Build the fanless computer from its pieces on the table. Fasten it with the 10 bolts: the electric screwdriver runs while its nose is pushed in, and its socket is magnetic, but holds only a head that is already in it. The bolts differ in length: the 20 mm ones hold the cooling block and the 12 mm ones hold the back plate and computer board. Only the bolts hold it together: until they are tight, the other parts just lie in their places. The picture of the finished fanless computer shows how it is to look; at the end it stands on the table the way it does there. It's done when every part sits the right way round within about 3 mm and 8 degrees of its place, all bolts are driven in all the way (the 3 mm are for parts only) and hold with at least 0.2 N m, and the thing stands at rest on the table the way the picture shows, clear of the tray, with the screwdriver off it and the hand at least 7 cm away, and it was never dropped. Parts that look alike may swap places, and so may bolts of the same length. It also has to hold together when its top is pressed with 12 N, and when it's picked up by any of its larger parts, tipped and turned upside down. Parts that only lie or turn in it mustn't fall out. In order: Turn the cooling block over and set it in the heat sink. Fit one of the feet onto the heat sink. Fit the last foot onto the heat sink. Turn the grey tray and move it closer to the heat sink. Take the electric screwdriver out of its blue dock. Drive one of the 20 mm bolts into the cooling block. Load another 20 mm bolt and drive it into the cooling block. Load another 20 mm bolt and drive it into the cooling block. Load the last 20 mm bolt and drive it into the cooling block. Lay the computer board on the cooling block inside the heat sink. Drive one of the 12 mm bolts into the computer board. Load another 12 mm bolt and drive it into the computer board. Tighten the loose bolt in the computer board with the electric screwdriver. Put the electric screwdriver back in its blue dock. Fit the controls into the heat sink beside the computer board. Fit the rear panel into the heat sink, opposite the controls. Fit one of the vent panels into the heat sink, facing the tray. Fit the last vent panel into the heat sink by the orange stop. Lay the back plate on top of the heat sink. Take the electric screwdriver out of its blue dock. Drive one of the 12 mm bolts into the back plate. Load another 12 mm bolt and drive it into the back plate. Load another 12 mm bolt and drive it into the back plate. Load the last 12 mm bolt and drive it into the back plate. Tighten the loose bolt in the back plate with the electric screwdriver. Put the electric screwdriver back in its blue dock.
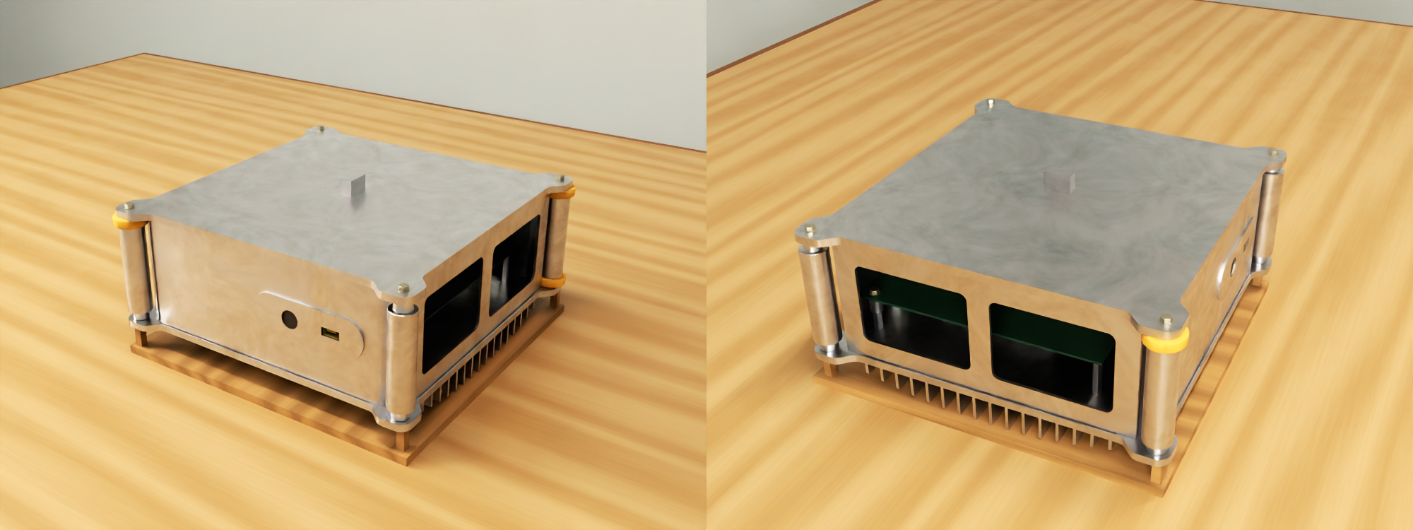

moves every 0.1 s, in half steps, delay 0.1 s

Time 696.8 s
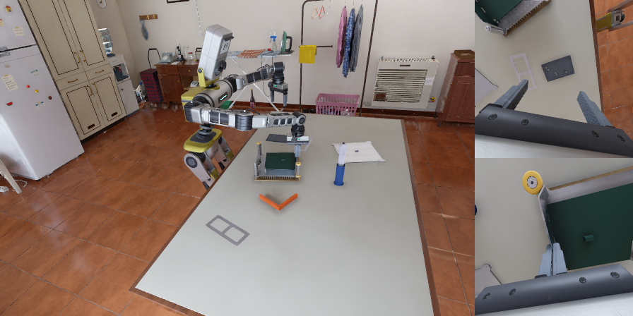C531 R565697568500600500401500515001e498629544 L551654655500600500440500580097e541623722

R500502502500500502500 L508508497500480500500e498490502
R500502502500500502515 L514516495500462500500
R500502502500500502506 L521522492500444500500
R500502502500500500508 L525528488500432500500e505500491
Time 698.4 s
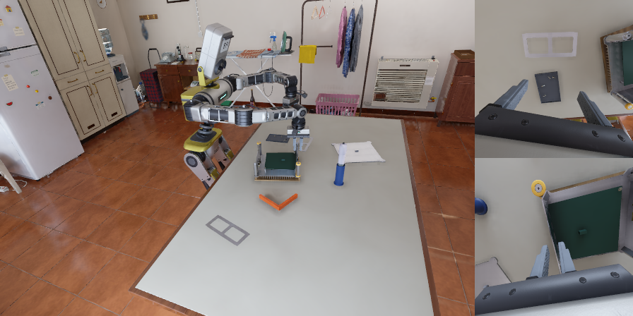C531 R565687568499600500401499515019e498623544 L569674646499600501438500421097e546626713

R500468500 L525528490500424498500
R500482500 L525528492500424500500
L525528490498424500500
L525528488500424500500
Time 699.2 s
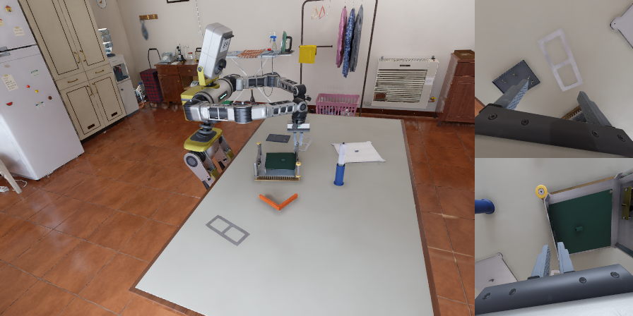C531 R565680568499600500401499515016e498619544 L580686641499600501546501411097e548631705

L525526490500430500500
L519522492500442500500
L513516493500460500500
L508508495500476498500
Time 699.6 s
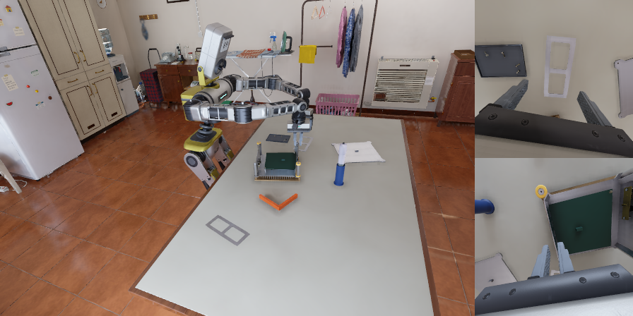C531 R565680568499600500401499515016e498619544 L585692639499600501584502445097e549634700

L504504498
L500500500500498500500
hold
L500500500
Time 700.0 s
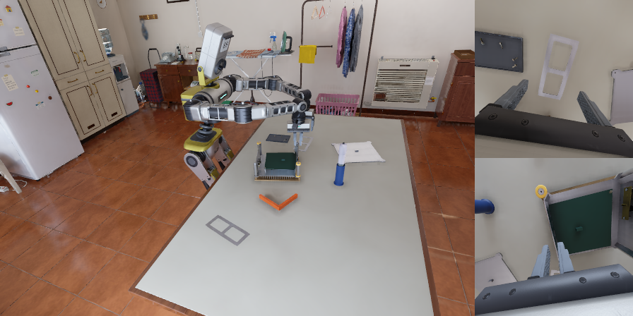C531 R565680568499600500401499515016e498619544 L586693638499600500589501455097e549635699

hold
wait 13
L500506500
L502520500
L504542500
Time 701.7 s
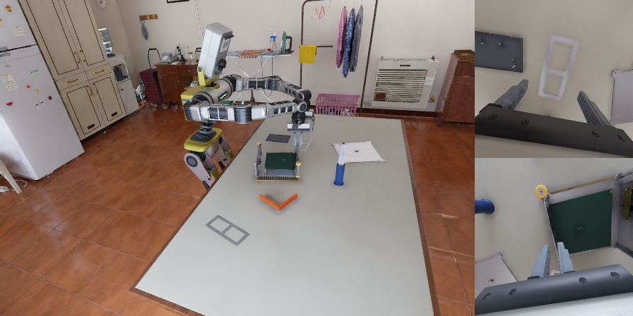C531 R565680568499600500401499515016e498619544 L587694638499600500589501455097e549635699

L506566497500502500500
L504580496
L502576498
L500562498
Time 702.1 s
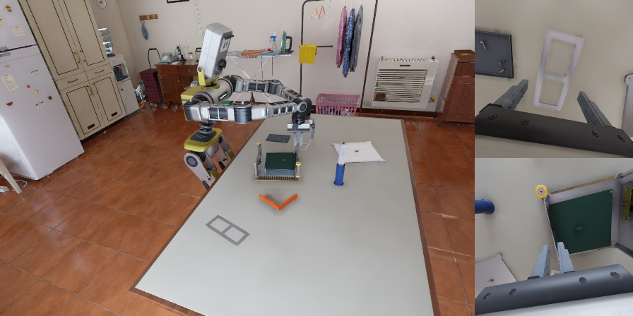C531 R565680568499600500401499515016e498619544 L587708638499600501589502454097e549640697

L500548500
L500536502
L500520500
L498510500
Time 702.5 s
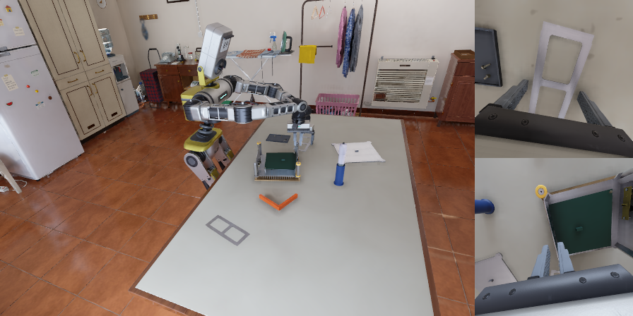C531 R565680568499600500401499515016e498619544 L588718638499600501589501454097e548645695

L498506500
L500506502
hold
R500500500
hold
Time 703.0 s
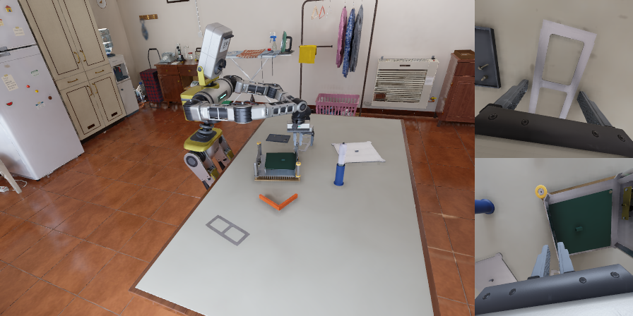C531 R565680568499600500401499515016e498619544 L587719638499600500589501454097e548646695

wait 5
L500504500500500500473
hold
hold
hold
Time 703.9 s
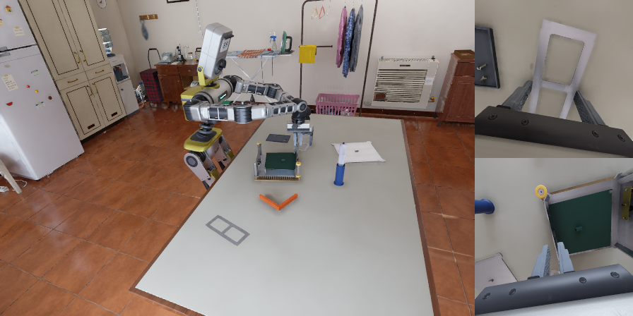C531 R565680568499600500401499515016e498619543 L587719638500600500589500454081e547646695

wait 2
L500502502
L500492500
L500478500
L500466500
L500464502
L500470500
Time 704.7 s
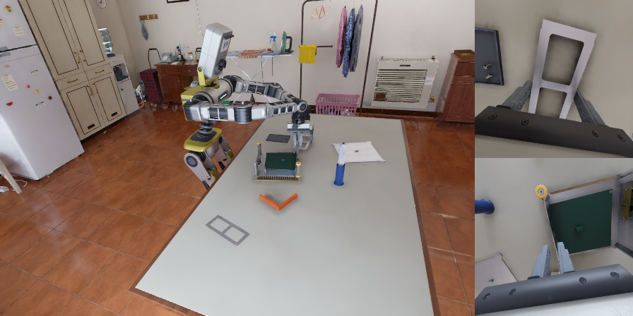C531 R565680568499600500401499515016e498619543 L587715638499600500589501454081e548644696

L500480500
L500490500
hold
hold
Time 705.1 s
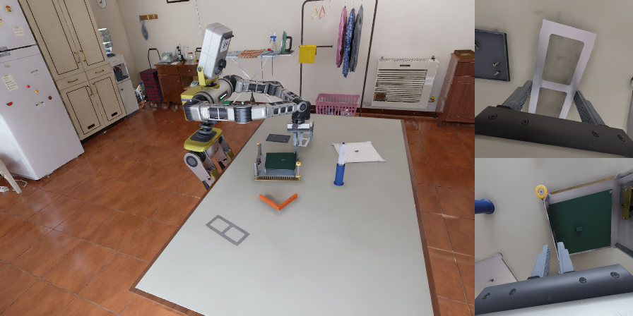C531 R565680568499600500401499515016e498619543 L587710638499600500589501454081e548643697

hold
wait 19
R492492503500494500500 L496482498500498502500
R480480506500486500505 L491454493499496506500
R463464509500476500500 L480430478494490517500
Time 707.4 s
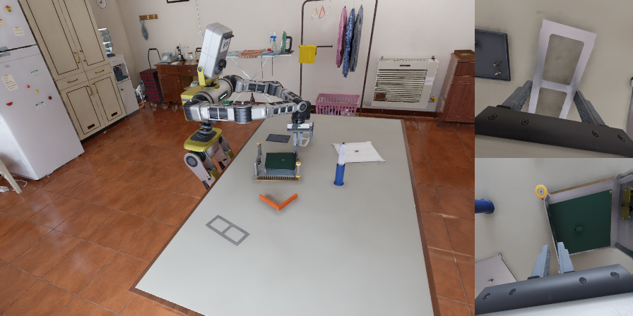C531 R564679569499600500401499513016e498619543 L587709638499600500589501454081e548642697

R447450515500464500500 L462418461488482527500
R437442518500456500500 L449414450487476535500
R434440520500454500500 L445414447488474539500
R430438521500452502500 L445416447490474541500
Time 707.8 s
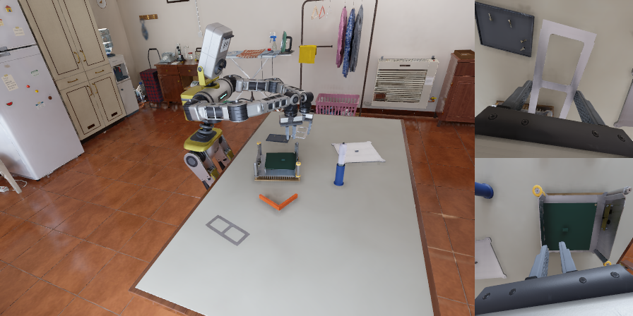C531 R554669571500600500401500489021e492613536 L580692631482598492592514465081e550637695

R430436521502452502504 L445418447492476543500
R432436522502452500500 L440422443494476547500
R434436522500452500500 L436426442494474549500
R436438522500454502500 L430434436493470553500
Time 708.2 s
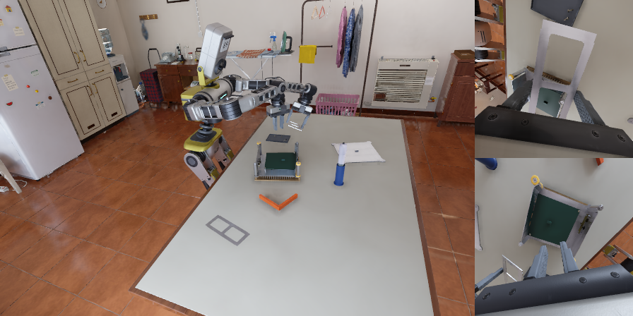C531 R539656576501600500411501455025e484607529 L568674619454587480589542480081e551635688

R440444522500458502500 L425444431491468557500
R453458516500468502500 L427458426491466557500
R471474511500480502500 L433468430491466555500e492536501
R484484505500488502503 L435476430489466555500e498508516
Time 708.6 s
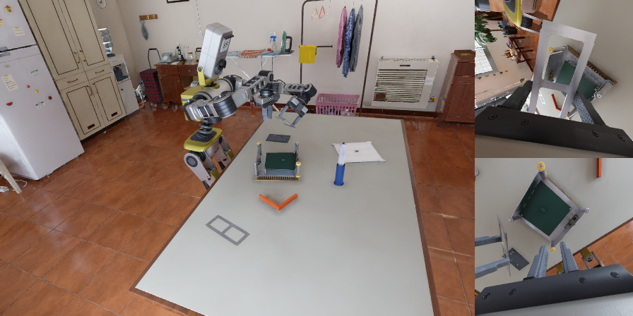C531 R527644580500600500428500430025e480602527 L552662604431561463567574496081e550639683

R492492503 L431486424487462557500e502486526
R496498500500498500495 L432496420489460559500e500498522
L439506423489464559500e495528507
L448512435491470553500e492542497
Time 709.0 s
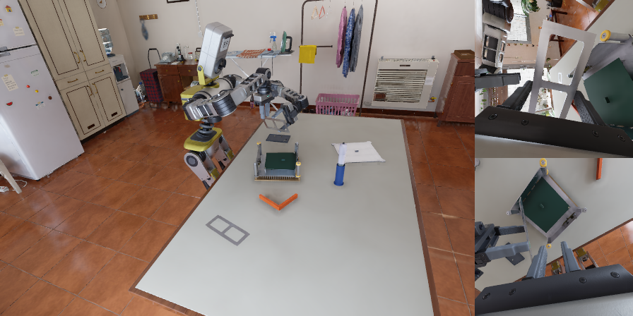C531 R525642581500600500432500426023e479601527 L537658588425526439531595503081e550640687

R502500502e498494502 L464510453494480539500e491530493
R502504502 L477506472494488523500
R500518500 Le498508496
R500534498
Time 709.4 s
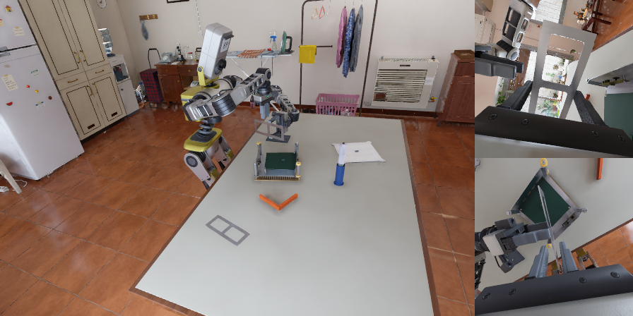C531 R525642581500600500432500426023e479600527 L529659577431500427500600500081e548647685

R500544498 L500502500500500500500
R500544500
R500538502
R498530502
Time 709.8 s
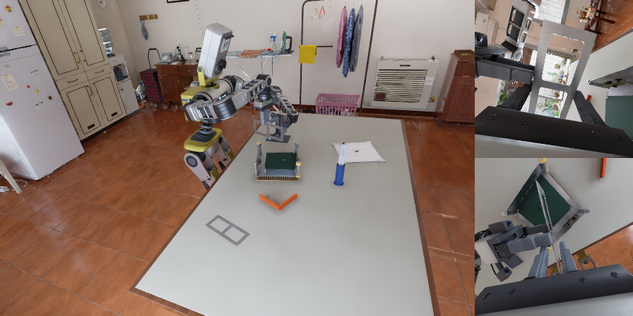C531 R525651581500600500432500426023e479604526 L529660577432499427499600499081e548647685

hold
R500504500500500500477
hold
hold
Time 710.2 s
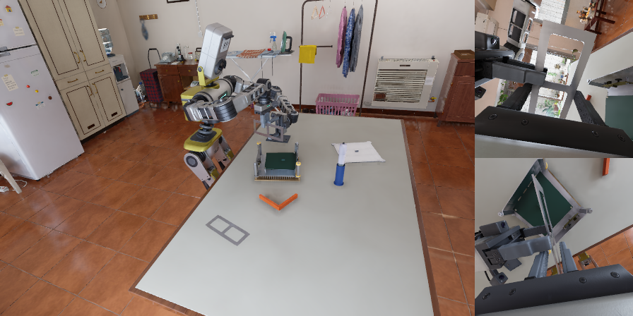C531 R525655581500600500432500426015e479606525 L529660577432499427499600499081e548647685

hold
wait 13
L500500500500500500516
hold
hold
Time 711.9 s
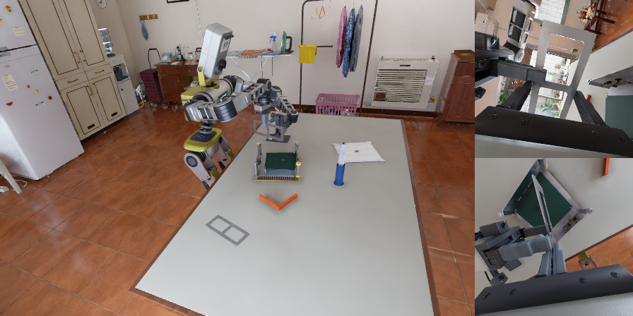C531 R525655581500600500432500426001e479606525 L529660577432499427499600499096e548647685

hold
L502500502
L505500506
L509500509e504486504
L513500515e507476507
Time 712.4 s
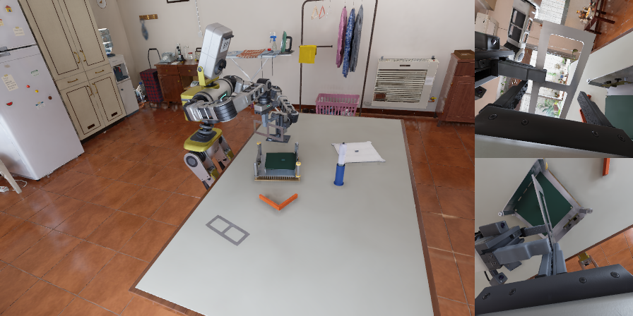C531 R525655581500600500432500426001e479606525 L529660577432499427499600499097e548647686

L522498520
L527498528e505478514
L533498533
L536500537500500498500
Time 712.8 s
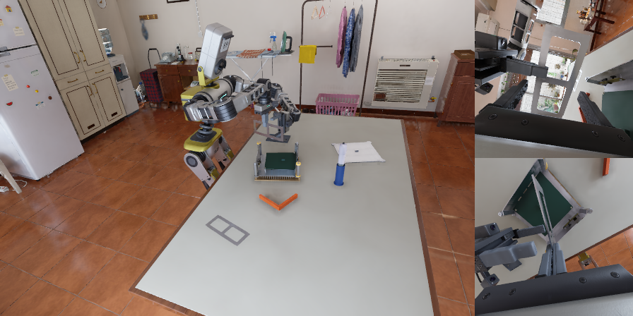C531 R525655581500600500432500426001e479606525 L533659581432499427499600499097e549642688

R502504504500496500500 L538500543495500488500
R509510515500490500500 L537500553485502467500
R519520528500480500500 L533500555477504450500
R530530543500468500500 L518500546470506439500
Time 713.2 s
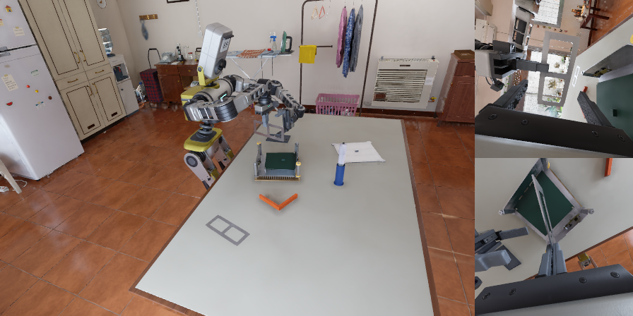C531 R525656582500600500435500424001e481607526 L541659591432503427511599494097e549640694

R537538555500460500500 L505498534468510433500
R542540562500456500500 L501498530470512433500
R540540563500456500500 L501498530470514433500
R535536555500460500500 L501498532470518435500
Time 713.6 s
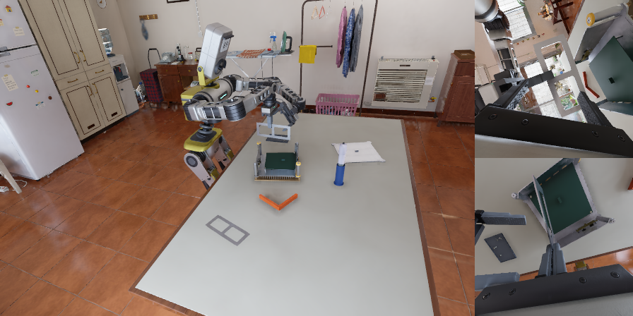C531 R533663593500600500458500409001e491611535 L544659599433519428554579471097e548636702

R528528546500466498500 L503498530470522435500
R521522530500478498500 L501496528470526435500
R512516523500486500500 L498492526470528437500
L494490525470532437500
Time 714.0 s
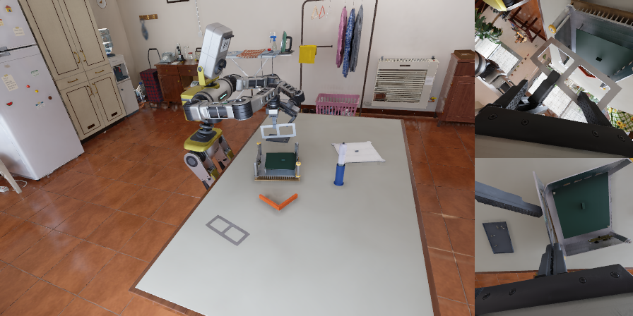C531 R539669602501600499481499402002e497614544 L545660607437537432577537448098e547633708

R501506508 L494488525470538439500
L496490524470542439500
L498494524472544440500
R500500500500498502500 L501498528474544440500
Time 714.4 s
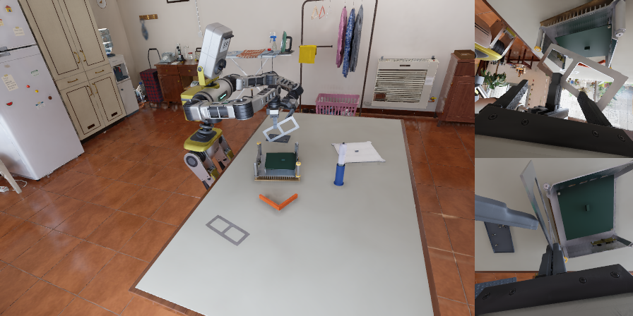C531 R540670604501600500484500401001e498615545 L545659613442552438568489427097e546630712

L503498530477544442500
L503498532479546444500
L503498532481548446500
L505496534481550448500
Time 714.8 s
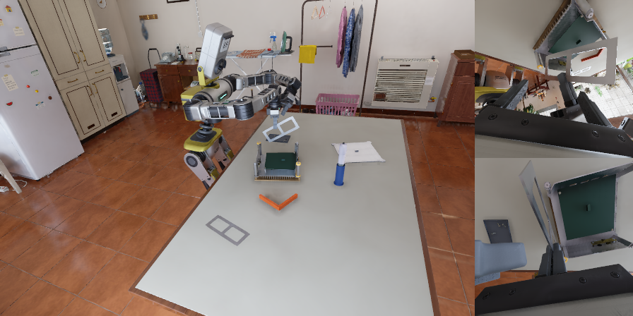C531 R540670604500600500485500401001e499615545 L546659620448566446528453416097e545629715

R500500498 L503494534483554449500
L497492536485560451500
L492492541486564453500
L486494545488570455500
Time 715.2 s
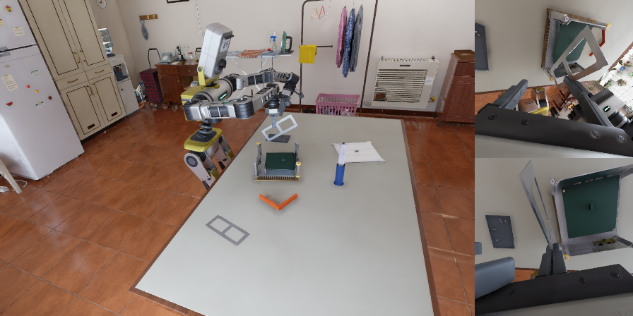C531 R538669607502600500490500401001e499614546 L549658625460579454478442421099e544627716

L483494550490578457500
L479494552492584459500
L475496555494588462500
L498492538492580463500e493484513
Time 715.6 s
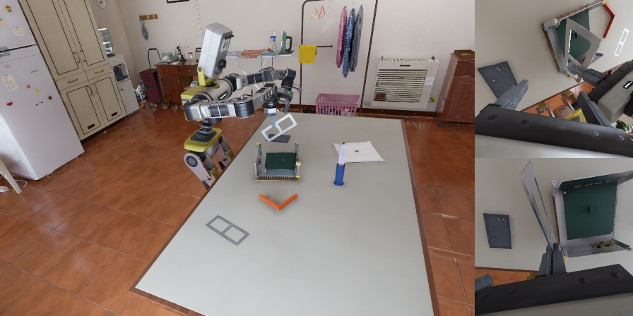C531 R540670605505600496490496401001e499614546 L549658633469588465430454445097e543625719

L503494536497576464500
L505494534499572466500
L505496534501572468500
L505494534503572470500
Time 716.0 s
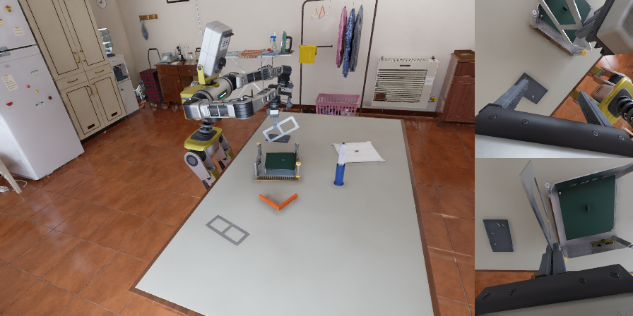C531 R540670604500600499485499401001e499614545 L549656641478595477403476494097e542623721

L505494534506572473500
L505494534508572475500
L507494533510570477500
L507494531512566481500
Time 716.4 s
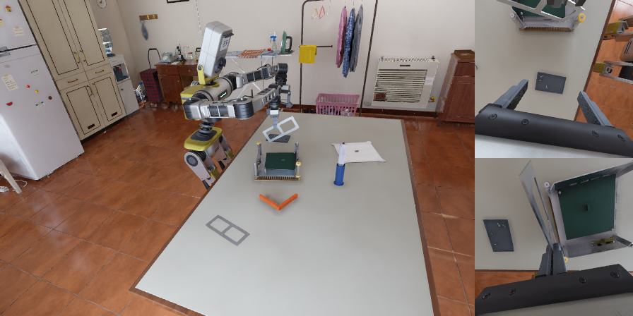C531 R540670604500600500485500401001e499614545 L550655649490599489411495545097e541622722

L504494526511556485500e496488504
L504496518509540491500
L501498510506524495500
L500500504502510498500
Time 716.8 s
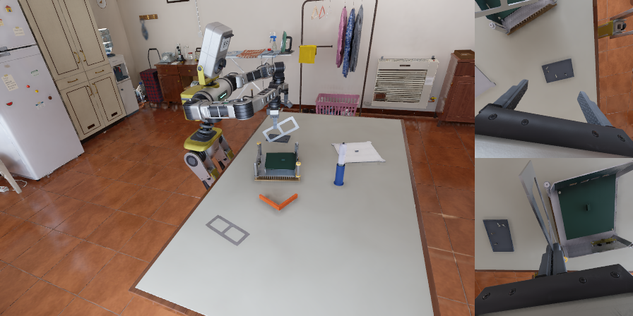C531 R540670604500600500485500401001e499615545 L551654654499600499436500577097e541620723

L500500502
L500500500500500500500
hold
hold
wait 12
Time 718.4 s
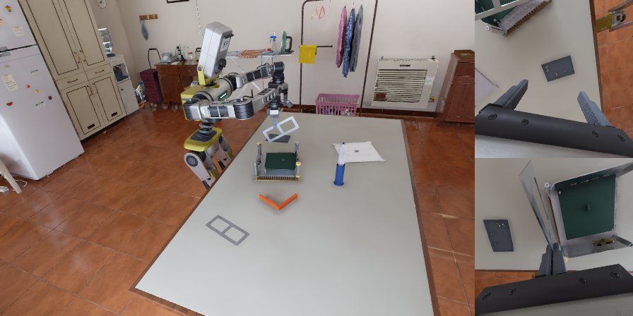C531 R540670604500600500485500401001e499615545 L551654655500600500440500580097e541620723

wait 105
R500504504 L502500504
R499512516 L506500518
R499524530 L513500535
R496538549 L521500556
R495548559 L529500570
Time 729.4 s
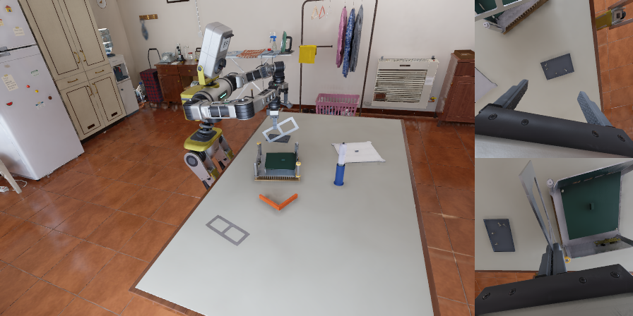C531 R540673608500600500485500401001e500616548 L553654659500600500440500580097e539620726

R498552560 L533500579
R497552553 L533500579
R499550536 L529500574
R500548518 L524500562
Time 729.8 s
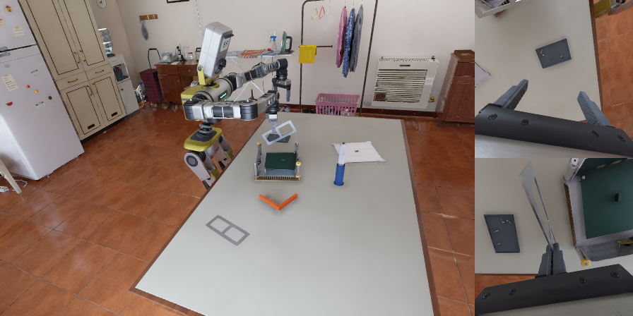C531 R539684620500600499485499401001e504622557 L559654675499600500440500580097e530621736

R501542506 L518500543
R500536502 L510500525
R500524502
R500514500
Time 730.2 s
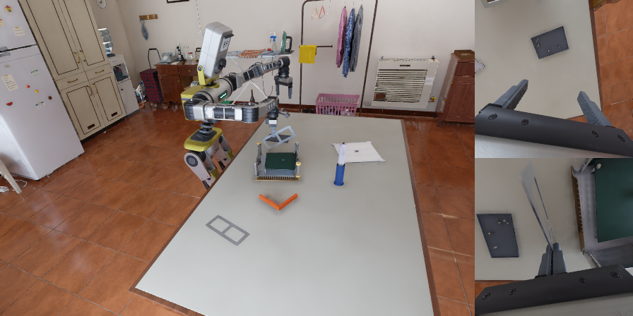C531 R539693622500600500485500401001e505627560 L563654685499600500440500580097e525622741

R500510498 L500498500
R502510498
R508508497
R514508499
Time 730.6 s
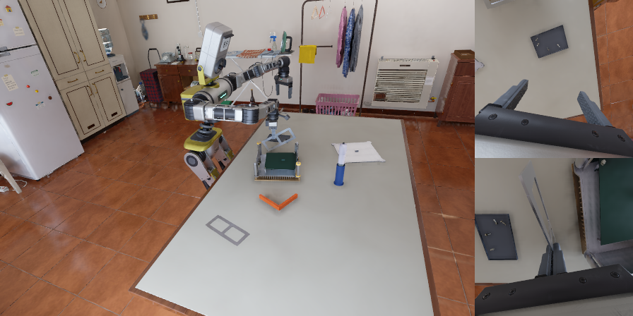C531 R539696622500600500485500401001e505628560 L563653685499600500440500580097e525622741

R516510497
R516510497
R516510499
R518510498
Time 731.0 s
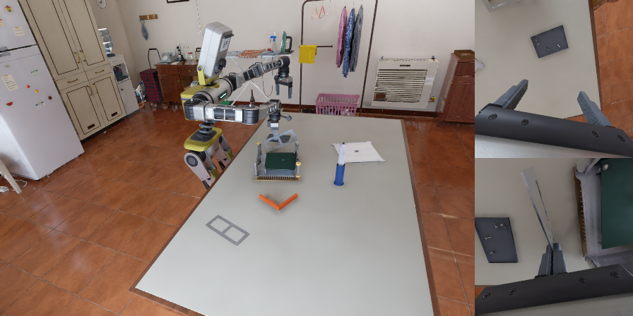C531 R542697622499600500485500401001e505629561 L563653685499600500440500580097e525622741

R518510496
R518512496
R518512496
R516512497
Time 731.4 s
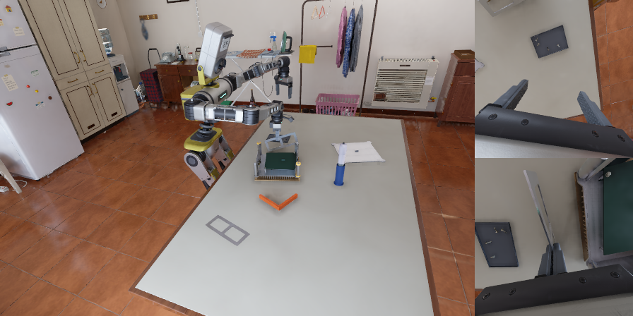C531 R545699621499600500485500401002e506630563 L563653685499600500440500580097e525622741

R516512497
R516512497
R516510497
R514510497
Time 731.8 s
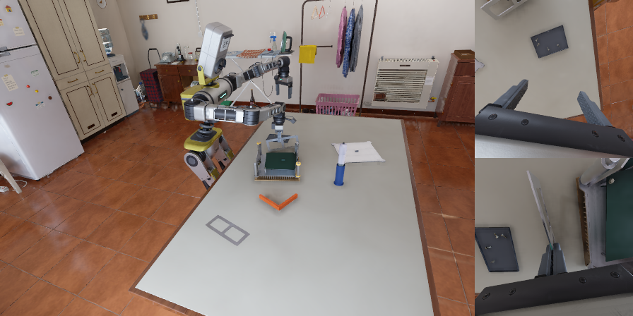C531 R548701621499600500485500401002e506632564 L563653685499600500440500580097e525622741

R514510499
R512510499
R508508499
R504506500
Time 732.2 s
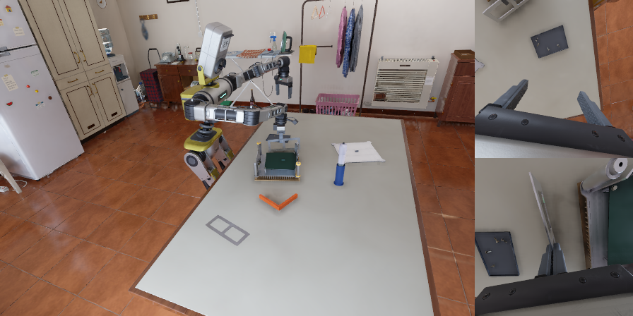C531 R550703620499600500485500401002e506633566 L563653685499600500440500580097e525622741

hold
hold
hold
hold
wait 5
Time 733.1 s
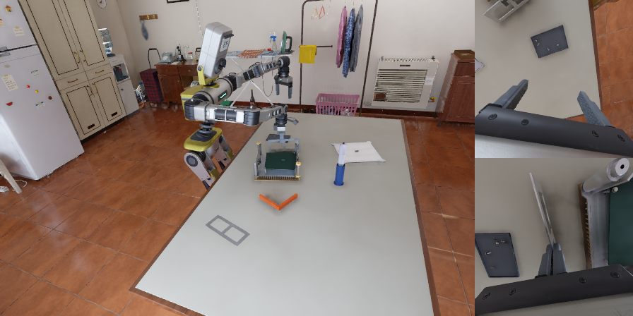C531 R551703620499600500485500401001e506633566 L563653685499600500440500580097e525622741

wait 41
R500504500
R500506500
R500508500
hold
R498508500
hold
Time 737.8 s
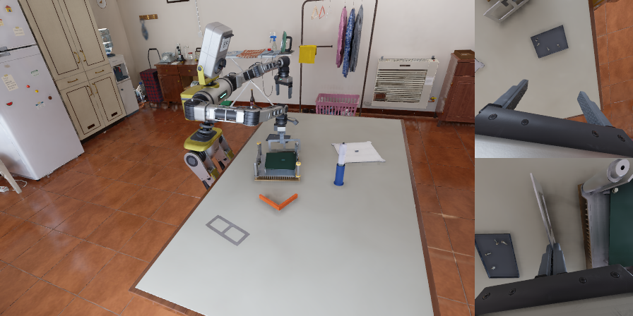C531 R551704620500600500485500401001e506633566 L563653685499600500440500580097e525622741

hold
hold
hold
hold
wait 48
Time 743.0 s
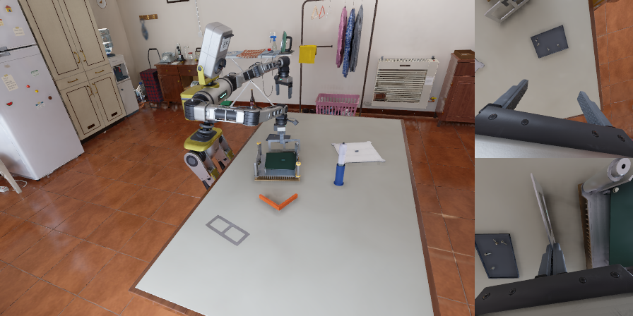C531 R551704620500600500485500401001e506633566 L563653685499600500440500580097e525622741

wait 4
R502506500
hold
R504506500
R504506500
R506506499
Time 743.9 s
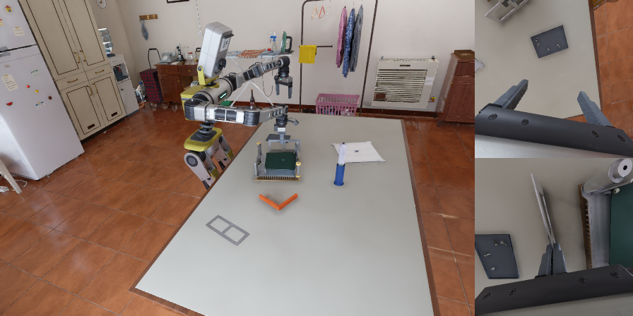C531 R551704620499600500485500401001e506634566 L563653685499600500440500580097e525622741

L502502500
hold
R502506500
hold
R502504500
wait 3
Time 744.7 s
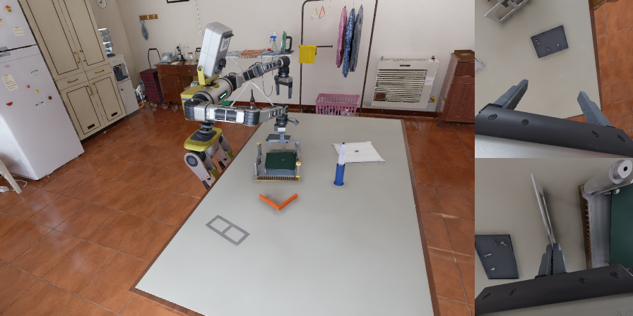C531 R551704620499600500485500401001e506634567 L563653685499600500440500580097e525622741

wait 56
R500498500
R498482502
R496460498
R487438487
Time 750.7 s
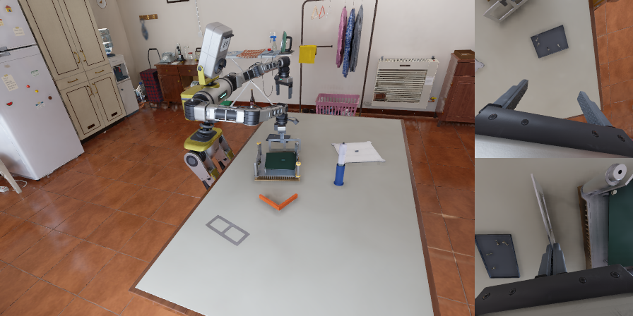C531 R551702620500600500485500401001e506633566 L563654685499600500440500580097e525622741

R477424472
R468418459
R463418451
R463422447
